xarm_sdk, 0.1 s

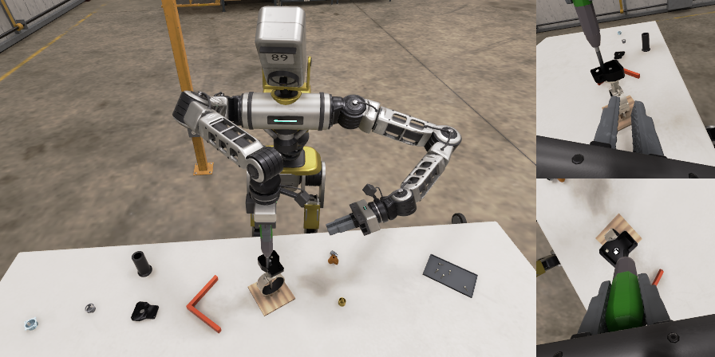R 518 -32 331, 1 -1 -100, 100 4 1, 30. L 424 143 238, 20 -91 -35, -93 -7 -36, 16. Base. Camera 1024 25 944, -75 -7 -65, -7 100 -3
right.set_servo_cartesian([518.0, -32.1, 330.8, 179.4, 0.4, 92.6])
right.set_gripper_position(234)
left.set_servo_cartesian([423.9, 143.3, 238.5, -134.5, -60.0, -127.2])
left.set_gripper_position(121)
base.move(0.0, 0.0, 0.0)

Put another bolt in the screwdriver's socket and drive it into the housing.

right.set_servo_cartesian([518.0, -32.1, 325.0, 179.6, 0.5, 92.4])
right.set_gripper_position(7)
left.set_servo_cartesian([424.3, 143.3, 238.3, -134.5, -60.0, -127.1])
